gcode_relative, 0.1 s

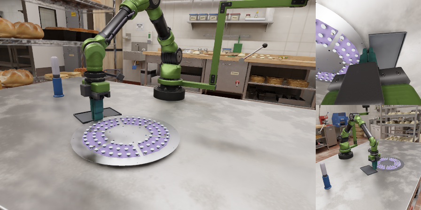R 455 -101 21, 0 0 -100, -33 -94 0, 6. Camera 933 319 263, -88 -36 -30, -39 92 5

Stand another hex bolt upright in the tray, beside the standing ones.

G91 G1 X0.0 Y0.0 Z1.6 A0.0 B0.0 C0.0 S9.4
